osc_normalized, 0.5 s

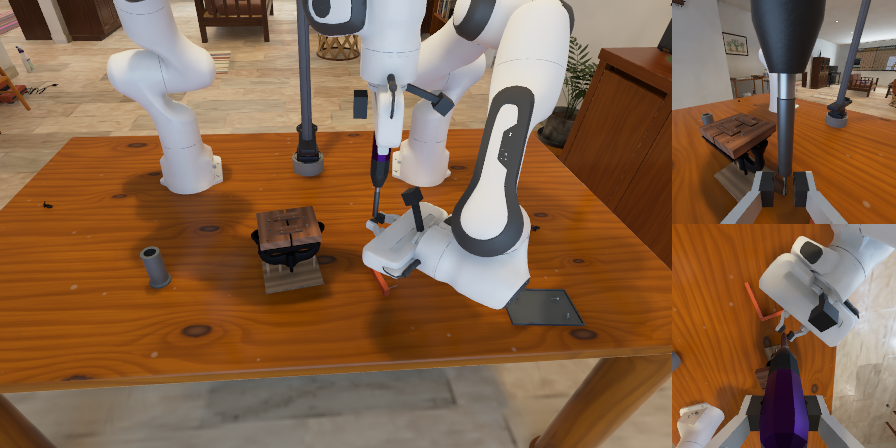R 504 131 354, 1 0 -100, 99 -10 1, 32. L 512 136 180, -71 -70 0, -70 71 0, 15. Camera 1118 3 669, -78 6 -63, 7 100 1

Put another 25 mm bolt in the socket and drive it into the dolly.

[0.000, 0.000, 0.018, 0.000, 0.000, 0.000, 0.41, 0.019, 0.016, -0.006, 0.000, 0.000, 0.000, 0.62]
